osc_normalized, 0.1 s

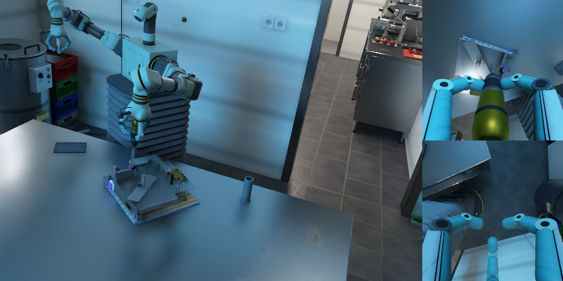R 356 -369 348, 0 0 -100, -34 -94 0, 36, tips 0 -26 133, 23 13 133, -22 13 133. L 439 595 299, 4 -9 -100, 67 -74 9, 27, tips 0 22 132, 17 -12 131, -20 -6 130. Base. Camera 1156 1802 1025, -60 -66 -46, -77 63 11

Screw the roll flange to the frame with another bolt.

[0.000, 0.002, 0.001, 0.000, 0.000, 0.000, 0.49, 0.000, 0.000, 0.000, 0.000, 0.000, 0.000, 0.000, 0.000, 0.000, 0.005, 0.058, -0.013, 0.019, 0.013, 0.043, 0.82, 0.000, 0.000, 0.000, 0.000, 0.000, 0.000, 0.000, 0.000, 0.000, 0.000, 0.000, 0.000]
